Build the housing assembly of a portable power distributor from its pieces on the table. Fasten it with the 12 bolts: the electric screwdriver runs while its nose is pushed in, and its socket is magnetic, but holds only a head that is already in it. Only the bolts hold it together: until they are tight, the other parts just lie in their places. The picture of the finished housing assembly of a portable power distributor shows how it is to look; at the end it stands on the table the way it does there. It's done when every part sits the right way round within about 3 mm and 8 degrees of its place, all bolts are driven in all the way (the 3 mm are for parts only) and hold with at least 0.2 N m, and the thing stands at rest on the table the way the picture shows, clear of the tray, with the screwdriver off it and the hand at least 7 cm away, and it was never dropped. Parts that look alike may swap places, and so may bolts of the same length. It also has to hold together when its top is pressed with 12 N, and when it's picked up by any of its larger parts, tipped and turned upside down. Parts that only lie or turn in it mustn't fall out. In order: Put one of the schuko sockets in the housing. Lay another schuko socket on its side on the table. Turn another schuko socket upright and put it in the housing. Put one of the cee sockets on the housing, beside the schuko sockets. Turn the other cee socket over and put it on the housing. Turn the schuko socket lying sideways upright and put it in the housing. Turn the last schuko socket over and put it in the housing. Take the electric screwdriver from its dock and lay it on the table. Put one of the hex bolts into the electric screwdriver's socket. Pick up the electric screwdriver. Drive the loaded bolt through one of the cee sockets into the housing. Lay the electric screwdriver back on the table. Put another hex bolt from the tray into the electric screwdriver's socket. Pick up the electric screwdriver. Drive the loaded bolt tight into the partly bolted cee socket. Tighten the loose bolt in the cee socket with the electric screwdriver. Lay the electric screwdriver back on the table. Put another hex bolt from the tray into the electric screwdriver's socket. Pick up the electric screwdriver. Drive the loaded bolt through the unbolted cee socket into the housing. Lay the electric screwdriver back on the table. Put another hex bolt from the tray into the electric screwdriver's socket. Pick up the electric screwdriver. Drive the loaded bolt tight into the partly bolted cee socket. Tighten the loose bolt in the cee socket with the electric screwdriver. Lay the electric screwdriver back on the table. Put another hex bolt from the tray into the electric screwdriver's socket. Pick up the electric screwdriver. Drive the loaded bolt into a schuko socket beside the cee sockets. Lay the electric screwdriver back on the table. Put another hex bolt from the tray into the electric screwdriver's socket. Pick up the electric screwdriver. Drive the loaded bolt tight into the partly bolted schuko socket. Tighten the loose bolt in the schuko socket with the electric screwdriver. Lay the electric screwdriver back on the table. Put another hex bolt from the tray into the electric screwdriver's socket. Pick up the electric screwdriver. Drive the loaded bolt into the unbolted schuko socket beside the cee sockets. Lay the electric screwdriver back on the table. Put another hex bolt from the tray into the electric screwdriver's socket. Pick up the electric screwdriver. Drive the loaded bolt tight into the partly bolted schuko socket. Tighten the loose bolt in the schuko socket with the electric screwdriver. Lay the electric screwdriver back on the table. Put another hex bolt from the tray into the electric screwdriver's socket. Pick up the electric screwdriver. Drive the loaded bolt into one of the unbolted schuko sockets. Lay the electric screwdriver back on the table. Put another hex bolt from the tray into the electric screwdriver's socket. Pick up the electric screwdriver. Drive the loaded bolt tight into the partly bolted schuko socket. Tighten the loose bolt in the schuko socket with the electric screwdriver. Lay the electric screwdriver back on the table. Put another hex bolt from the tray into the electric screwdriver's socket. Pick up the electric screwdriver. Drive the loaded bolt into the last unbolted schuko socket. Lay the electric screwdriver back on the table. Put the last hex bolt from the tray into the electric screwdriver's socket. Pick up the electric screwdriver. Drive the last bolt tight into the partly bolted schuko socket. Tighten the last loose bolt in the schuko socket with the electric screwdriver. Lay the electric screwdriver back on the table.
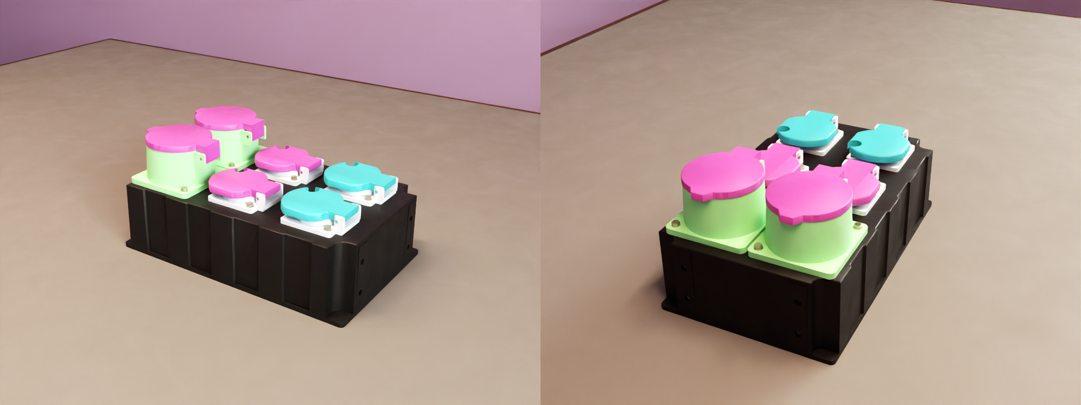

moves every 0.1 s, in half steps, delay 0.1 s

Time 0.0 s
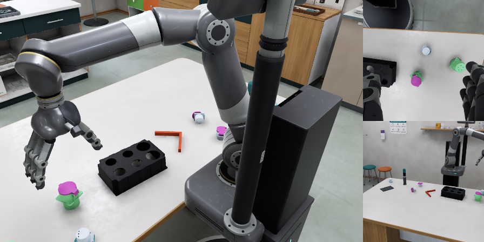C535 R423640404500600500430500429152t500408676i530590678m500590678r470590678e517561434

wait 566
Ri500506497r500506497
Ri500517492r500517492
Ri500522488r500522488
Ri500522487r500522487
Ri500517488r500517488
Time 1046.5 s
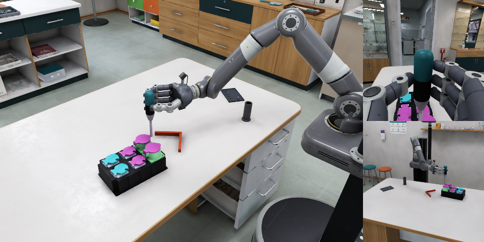C535 R471659504413500450450500587030t500471676i530524677m500524678r470524678e601589539

hold
hold
hold
hold
hold
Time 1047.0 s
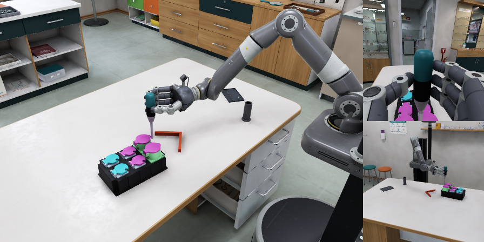C535 R472660504414500449449500586030t500471676i530524677m500524678r470524678e600589540

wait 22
Ri500487496
hold
hold
hold
hold
hold
hold
hold
hold
hold
hold
hold
hold
hold
hold
hold
hold
hold
hold
hold
hold
Rr500485495
hold
hold
hold
hold
hold
hold
hold
hold
hold
R503500500
R502508501
R500516500
R500526500
R501528498
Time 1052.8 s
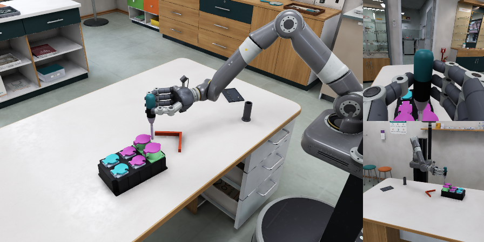C535 R472663504414500449449500586030t500471676i530524677m500524678r470524678e599592541

R502524501
R500518503
R499512504
R499510502
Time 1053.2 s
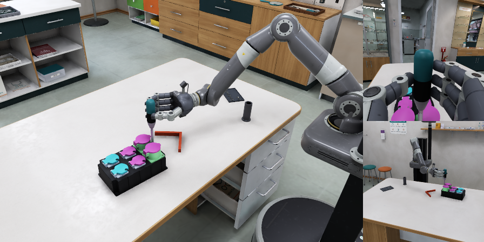C535 R472668504414500449449500586030t500471676i530524677m500524678r470524678e597594542

R500510500
R500510500
R500506500
R500504500
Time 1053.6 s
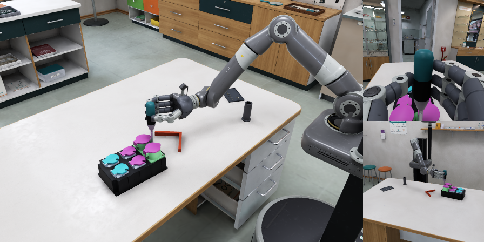C535 R471671505414500449449500586030t500471676i530524677m500524678r470524678e596596542

R501502498501500498500
hold
hold
hold
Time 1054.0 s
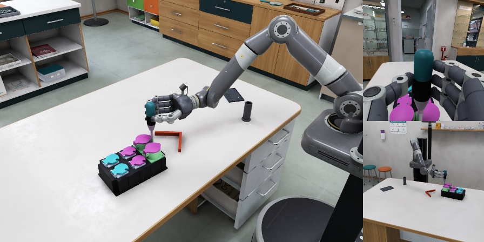C535 R471671505414500450450500586030t500471676i530524677m500524678r470524678e596596542

R502502501500500500500
hold
hold
R500502500
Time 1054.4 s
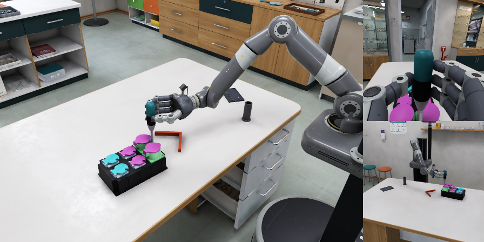C535 R471671505414500450450500586030t500471676i530524677m500524678r470524678e596596542

hold
hold
R502506501
R502510501
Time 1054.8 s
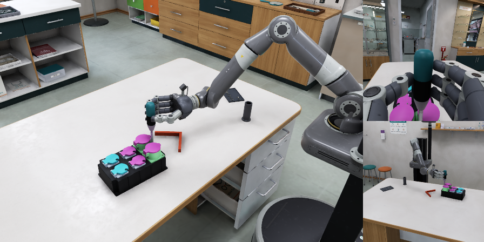C535 R471671505414500450450500586030t500471676i530524677m500524678r470524678e596596542

R502514501
R502514501
hold
R502510501
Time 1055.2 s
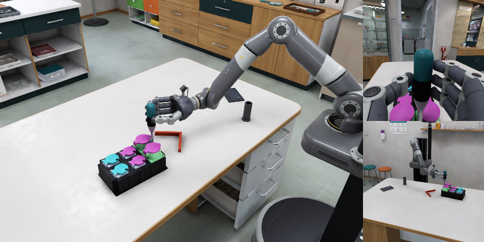C535 R472672505414500449449500586030t500471676i530524677m500524678r470524678e595597543

R502512501
hold
R500512500
R500514500
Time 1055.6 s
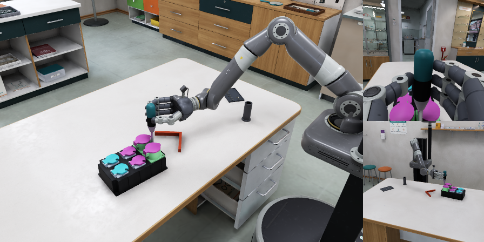C535 R472673505414499449449500586030t500471676i530524677m500524678r470524678e595598543

hold
R500514503
R502516501
R500516503i500485495m500485495r500484494
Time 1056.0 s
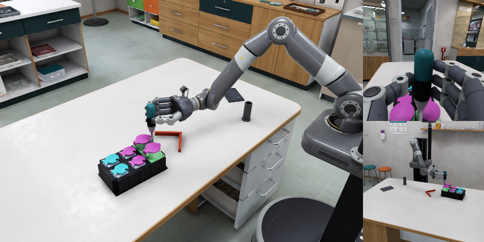C535 R472673505414499449449500586030t500472675i530525678m500525678r470525678e595598543

hold
Ri500486495
hold
hold
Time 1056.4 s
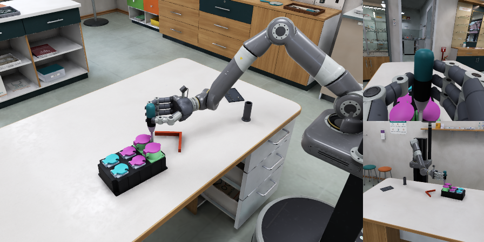C535 R472673505414499449449500586030t500472675i530525678m500524678r470524678e595598543

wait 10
R502514501r500485495
hold
hold
hold
hold
hold
hold
Re492502488
